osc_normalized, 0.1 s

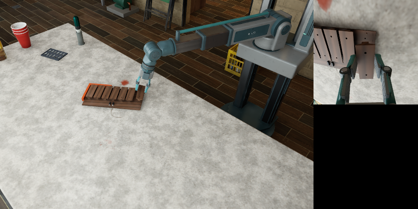R 759 -322 63, 21 -17 -96, -62 74 -26, 36. Base. Camera 1471 478 936, -53 -51 -68, -69 72 0

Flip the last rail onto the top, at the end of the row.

[-0.002, -0.013, -0.042, 0.011, 0.002, 0.000, 0.48, 0.000, 0.000, 0.000]
